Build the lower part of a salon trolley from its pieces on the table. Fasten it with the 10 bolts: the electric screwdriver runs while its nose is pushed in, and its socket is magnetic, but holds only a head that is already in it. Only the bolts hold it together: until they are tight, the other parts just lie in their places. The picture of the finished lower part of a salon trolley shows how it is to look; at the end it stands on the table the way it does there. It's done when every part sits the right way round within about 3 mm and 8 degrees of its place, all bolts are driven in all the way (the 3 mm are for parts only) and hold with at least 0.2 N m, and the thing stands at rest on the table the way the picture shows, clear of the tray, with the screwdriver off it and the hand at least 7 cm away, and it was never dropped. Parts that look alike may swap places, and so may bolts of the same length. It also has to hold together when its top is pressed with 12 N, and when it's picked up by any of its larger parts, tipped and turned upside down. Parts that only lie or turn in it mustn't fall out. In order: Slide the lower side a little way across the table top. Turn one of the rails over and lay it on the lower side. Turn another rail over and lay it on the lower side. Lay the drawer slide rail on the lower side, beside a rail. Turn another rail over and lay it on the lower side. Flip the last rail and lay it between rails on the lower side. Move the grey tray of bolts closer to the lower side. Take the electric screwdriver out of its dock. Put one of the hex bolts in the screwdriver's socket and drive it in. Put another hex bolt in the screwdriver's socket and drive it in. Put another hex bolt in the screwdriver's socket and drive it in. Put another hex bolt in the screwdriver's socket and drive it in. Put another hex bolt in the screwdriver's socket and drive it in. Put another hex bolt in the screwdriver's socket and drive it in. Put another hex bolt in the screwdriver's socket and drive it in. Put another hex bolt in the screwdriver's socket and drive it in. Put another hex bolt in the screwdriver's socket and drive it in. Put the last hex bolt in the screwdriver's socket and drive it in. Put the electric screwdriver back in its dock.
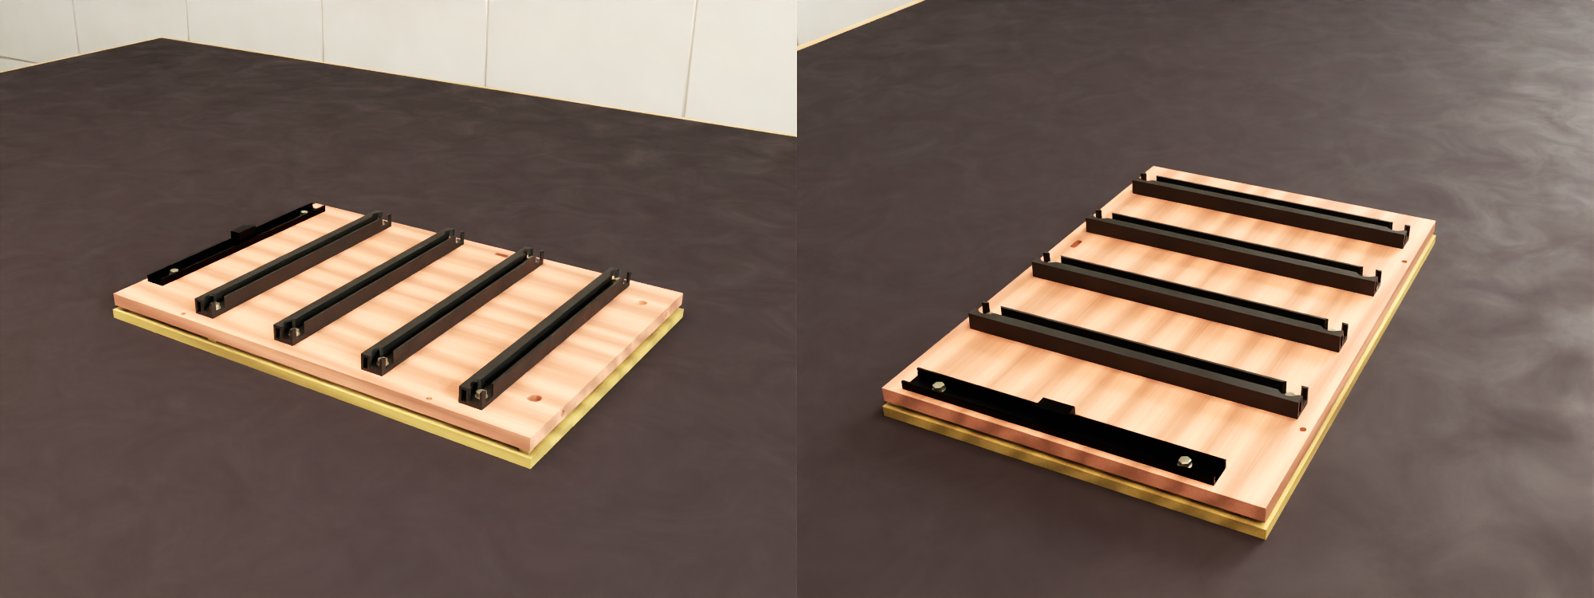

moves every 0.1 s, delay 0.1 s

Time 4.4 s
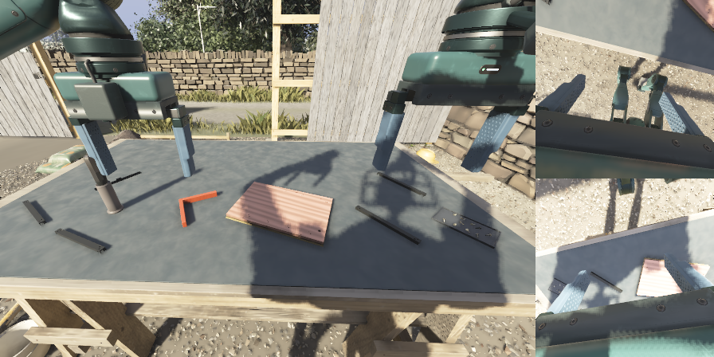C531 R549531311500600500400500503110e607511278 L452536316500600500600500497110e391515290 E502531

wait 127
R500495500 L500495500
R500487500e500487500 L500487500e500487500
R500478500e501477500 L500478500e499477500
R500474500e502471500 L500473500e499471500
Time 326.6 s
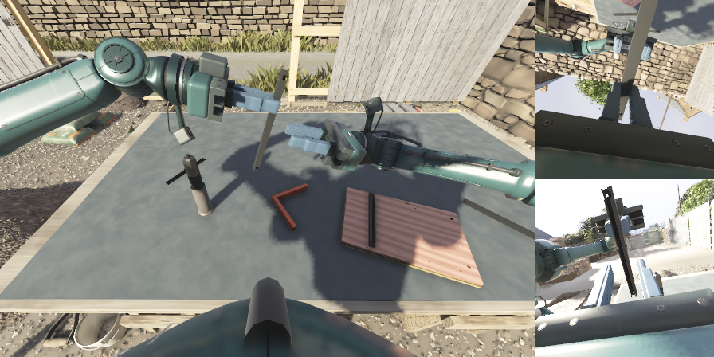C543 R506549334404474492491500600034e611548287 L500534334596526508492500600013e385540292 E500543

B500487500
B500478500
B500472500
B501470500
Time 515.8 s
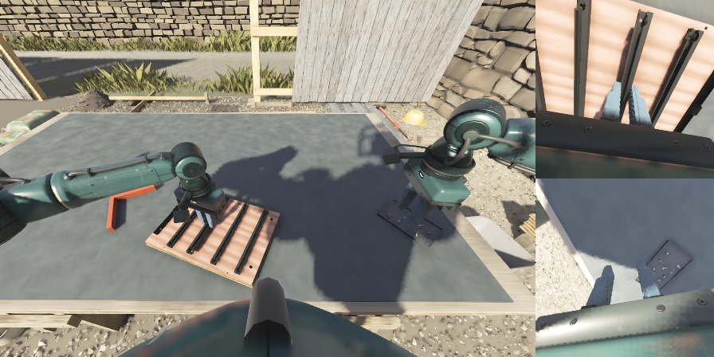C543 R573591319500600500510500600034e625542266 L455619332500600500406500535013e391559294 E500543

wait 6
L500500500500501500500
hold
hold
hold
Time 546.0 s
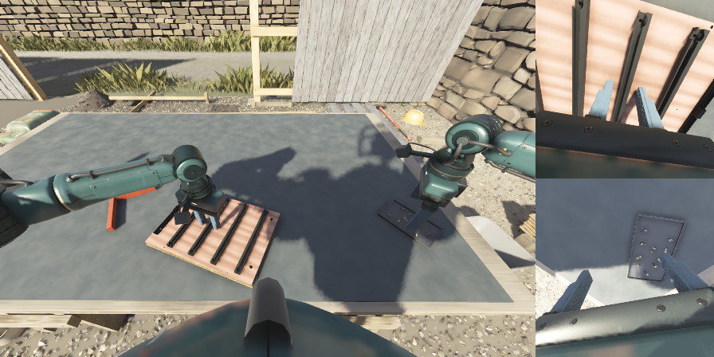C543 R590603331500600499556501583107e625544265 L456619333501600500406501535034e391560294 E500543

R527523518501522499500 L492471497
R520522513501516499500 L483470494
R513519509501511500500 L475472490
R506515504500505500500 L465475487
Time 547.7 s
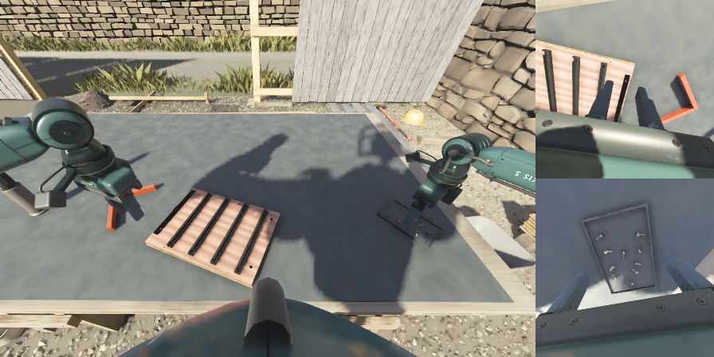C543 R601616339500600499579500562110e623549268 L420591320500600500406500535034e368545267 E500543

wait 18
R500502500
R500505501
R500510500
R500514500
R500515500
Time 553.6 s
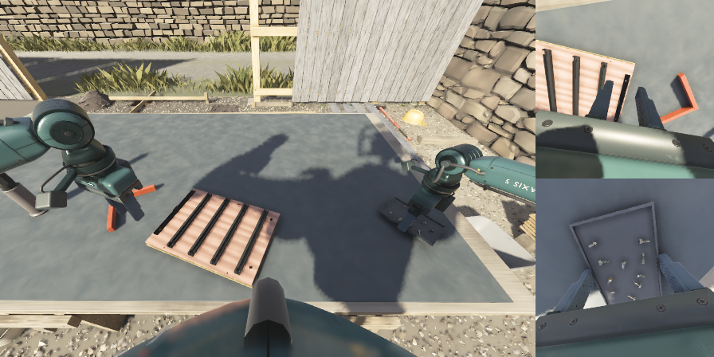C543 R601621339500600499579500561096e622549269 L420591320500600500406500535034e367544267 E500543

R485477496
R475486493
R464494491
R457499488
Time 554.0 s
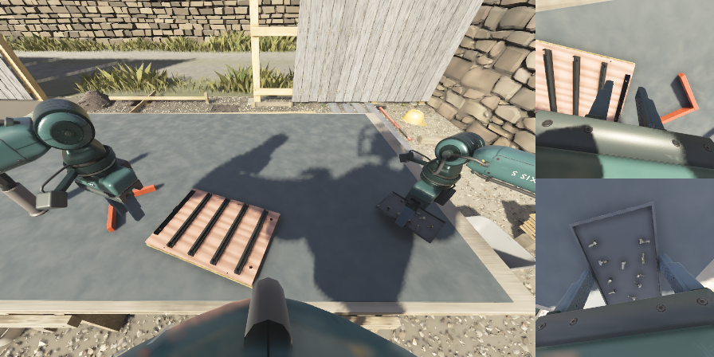C543 R593614337500600500579500561096e623547269 L420591320500600500406500535034e368544267 E500543

R452502486
R450502487
R450502487
R449502486
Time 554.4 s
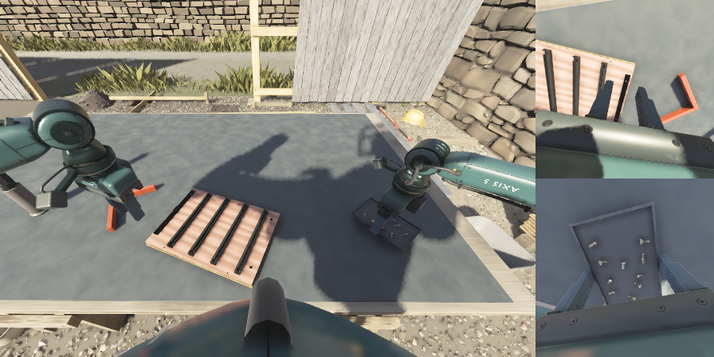C543 R574616332500600500579500561096e620549273 L420591320500600500406500535034e368544267 E500543

R453504486
R457506488
R467509491
R478511494
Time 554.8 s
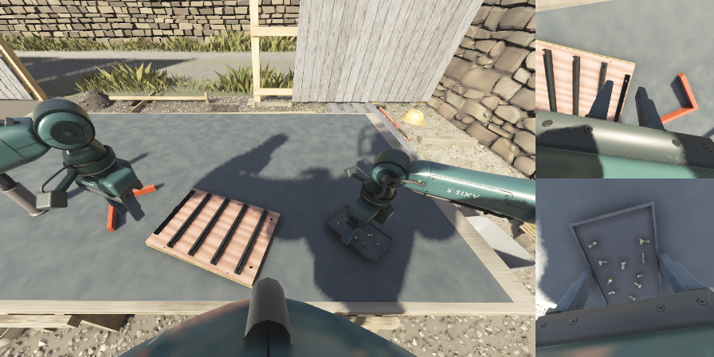C543 R553620326500600499579500561096e613554282 L420591320500600500406500535034e368544267 E500543

R489510497
R495507499
R499503500
R500501500
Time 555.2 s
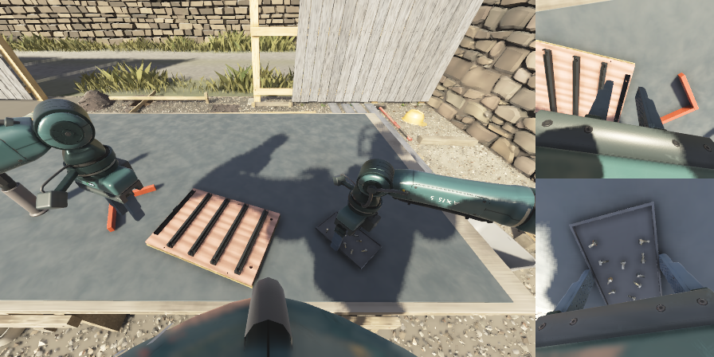C543 R550624325500600499579500561096e611556284 L420591320500600500406500535034e368544267 E500543

R500501500
R500501500
R500500500
R500499500
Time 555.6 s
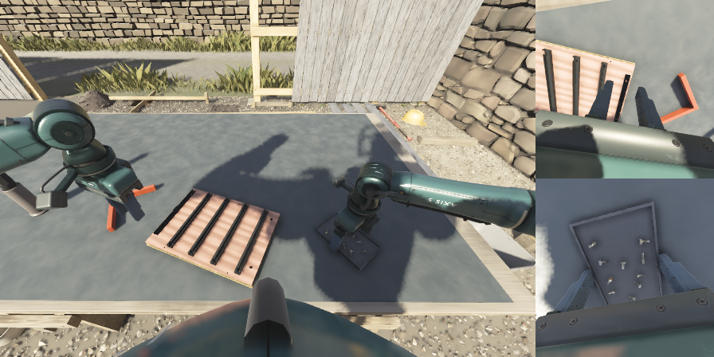C543 R550626325500600499579500561096e611557284 L420591320500600500406500535034e368544267 E500543

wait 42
R500499500
hold
R500500500
hold
hold
hold
hold
hold
hold
hold
hold
hold
hold
hold
hold
hold
hold
hold
hold
hold
hold
hold
hold
hold
hold
hold
R500502500500500500514 L500500500500500500524
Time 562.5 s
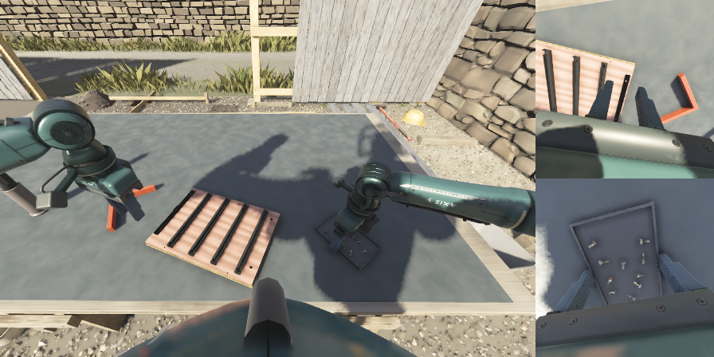C543 R550626326500600499579500561096e611557284 L420591320500600500406500535034e368544267 E500543

L500496500500498500500
L499490501500495500500
R500501500 L500479501500490500500
L500468501500484500500
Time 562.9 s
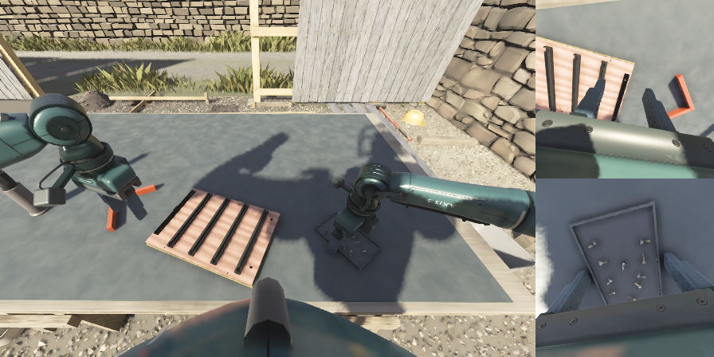C543 R550626326500600499579500561109e611557284 L420588320500600500405500530058e368544267 E500543

R500499500 L500459501500480500500
R500496500 L499455501500477500500
R501487500 L494459505499476500500
R501479500 L488467511499476500500
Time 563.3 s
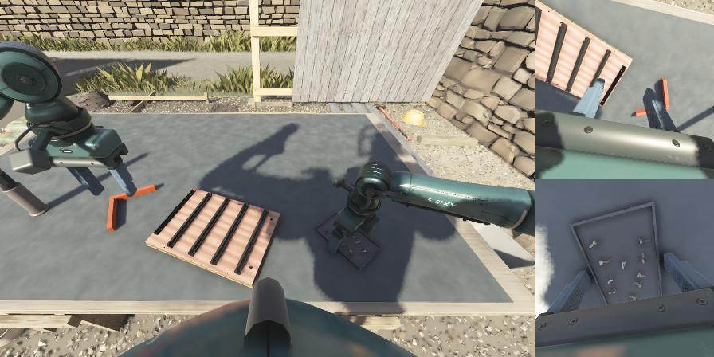C543 R551624325500600499579500561110e612556284 L419569321500600500400500496058e369539270 E500543

R505472499 L478478519499476500500
R510468497 L470488525500476500500e502493503
R518466495 L465495529500476500500
R524465493 L463498531500476501500e503493505
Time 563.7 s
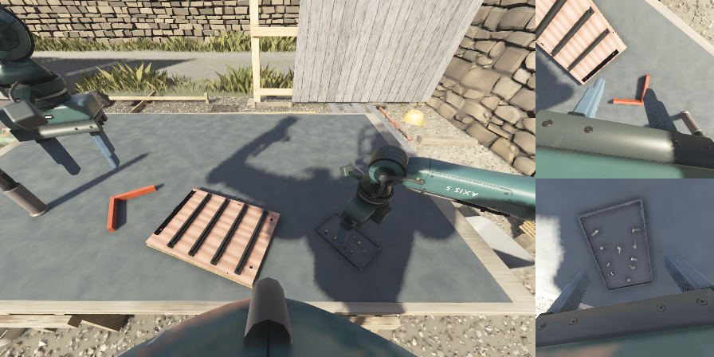C543 R553614325500600500579500561110e614553282 L410564328501600499406500466058e370538272 E500543

R529465492 L462500533500476501500
R531465491 L462499533501476501500e507492510
R530469492e515490476 L465500530500478501500
R527473493 L470498527501481501500
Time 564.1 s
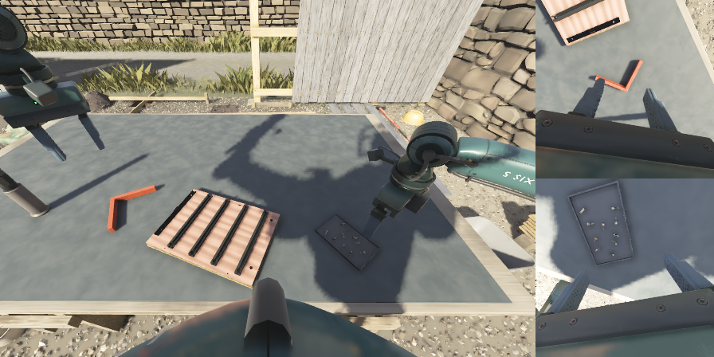C543 R567596321500600500579500561110e623544270 L393562343501600499426500433058e373533276 E500543

R519479495 L478498519501486501500
R512489496 L486500512501491501500
R506495498 L493501506
L498501502500499500500
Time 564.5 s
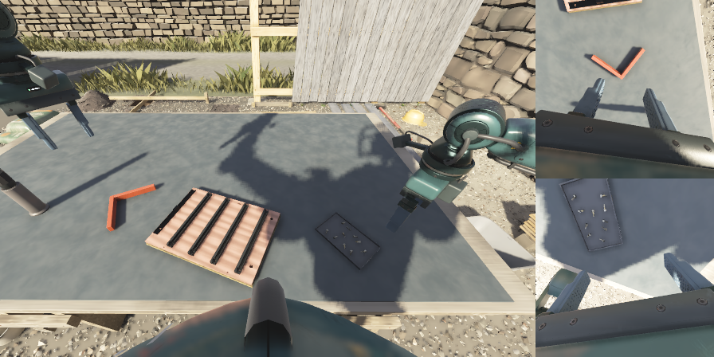C543 R573591319500600500579500561110e625541266 L386561349500600499436500423058e375533279 E500543

hold
hold
hold
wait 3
B500503500
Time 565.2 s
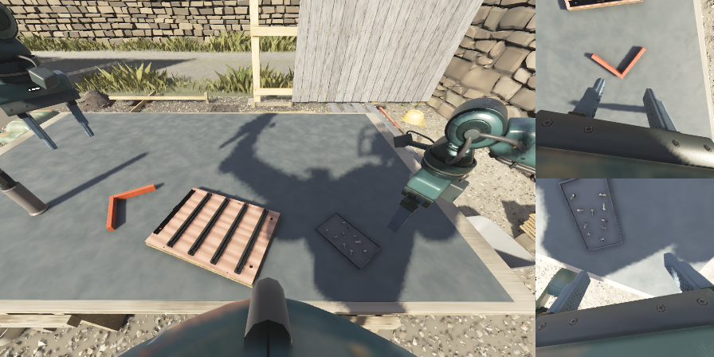C543 R573590319500600499579500561110e625541266 L386562349500600499436500423058e375533280 E500543

B500507500
B500512500
B500517500
B500522500
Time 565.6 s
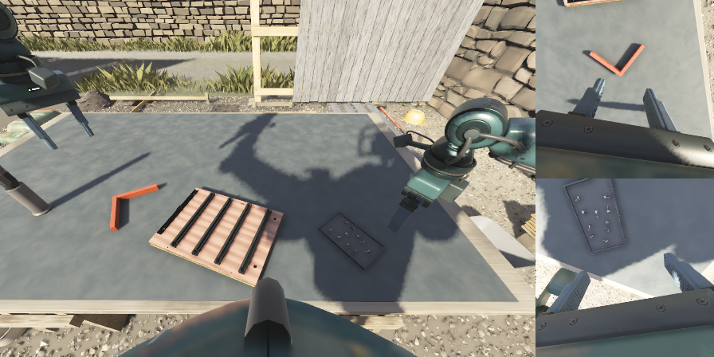C543 R573591319500600499579500561110e626541266 L386561349500600499436500423058e376533280 E500543

B500525500
B500528500
B500531500
B500534500
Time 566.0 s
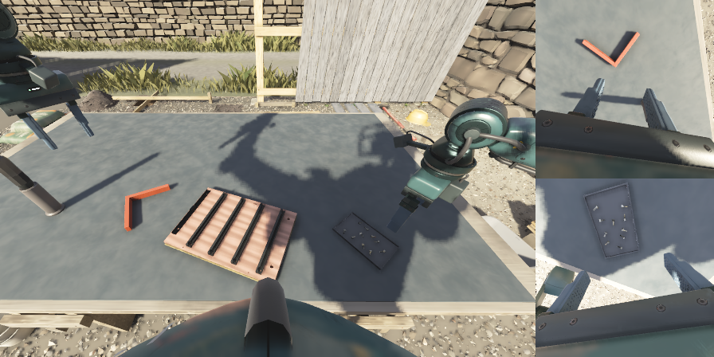C543 R573591319500600499579500561110e625541266 L386561349500600499436500423058e375533280 E500543

B500536500
B500538500
B500539500
B500540500
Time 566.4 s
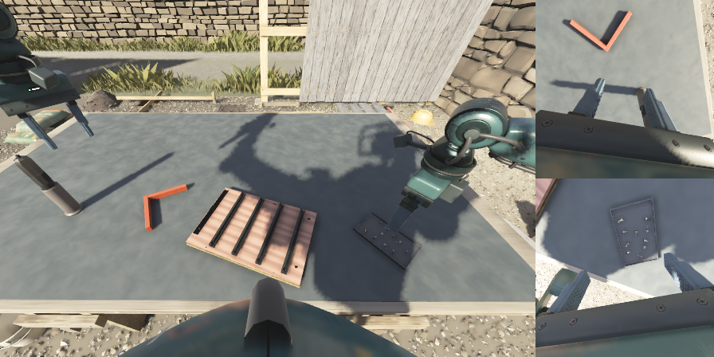C543 R573591319500600499579500561110e625541266 L386561349500600499436500423058e375533280 E500543

B500539500
B500538500
B501537500
B501536500
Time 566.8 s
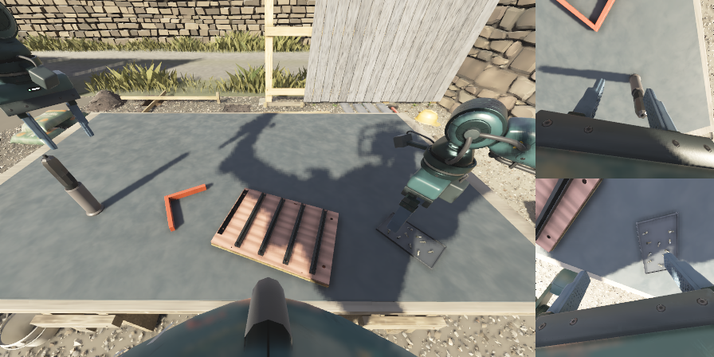C543 R573590319500600499579500561110e625541266 L386561349500600499436500423058e375533280 E500543

B500533500
B500530500
B500527500
B500523500
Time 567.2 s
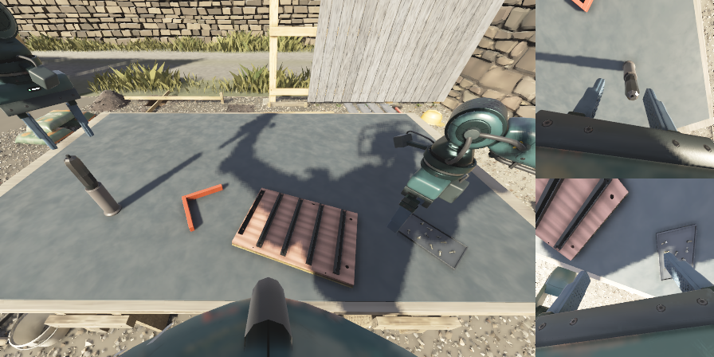C543 R573590319500600499579500561110e626541266 L386561349500600499436500423058e376533280 E500543

B500519500
B500515500
B500510500
B500505500
